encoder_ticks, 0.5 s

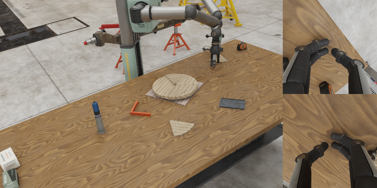R joints 92 -6 -128 61 -72 12 66, 585 -77 793, 1 -29 -96, -3 96 -29, 5, tips 0 -13 145, 23 11 147, 0 10 147, -23 96 135. L joints 96 20 -132 80 -69 4 62, 572 272 793, -1 32 -95, -4 95 32, 5, tips 0 12 145, 23 -11 147, 0 -11 146, -23 -101 130. Torso joints 721. Base. Camera 763 -2031 1801, -32 78 -53, 94 31 -11
3093,1983,587,2745,1227,2189,2798,5,0,-13,145,23,11,147,0,10,147,-23,96,135,3146,2273,548,2959,1267,2089,2757,5,0,12,145,23,-11,147,0,-11,146,-23,-101,130,721,0,0,2048

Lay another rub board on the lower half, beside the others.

3091,1974,588,2736,1225,2193,2798,6,0,-12,145,23,11,146,0,11,146,-23,104,127,3145,2266,551,2956,1263,2091,2760,6,0,13,145,23,-11,147,0,-11,146,-23,-104,129,721,0,0,2048
